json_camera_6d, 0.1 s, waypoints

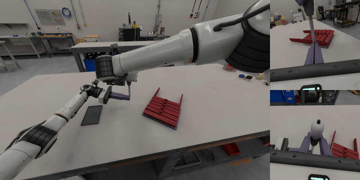R -32 -68 505, 17 -4 98, 98 11 -17, 29. L -44 51 577, 98 18 9, -3 57 -82, 1. Base. Camera 457, 0 -82 -57
{"right": {"position": [-0.032, -0.068, 0.505], "rotation": [0.102, -0.993, -0.058, 0.979, 0.111, -0.169], "gripper": 0.029}, "left": {"position": [-0.044, 0.051, 0.577], "rotation": [0.198, -0.799, -0.567, -0.032, 0.573, -0.819], "gripper": 0.001}, "base": [0.000, 0.000, 0.000]}

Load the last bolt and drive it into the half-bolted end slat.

{"right": {"position": [-0.032, -0.066, 0.506], "rotation": [0.109, -0.993, -0.049, 0.979, 0.116, -0.165], "gripper": 0.020}, "left": {"position": [-0.043, 0.048, 0.576], "rotation": [0.187, -0.801, -0.568, -0.029, 0.573, -0.819], "gripper": 0.000}, "base": [0.000, 0.000, 0.000]}
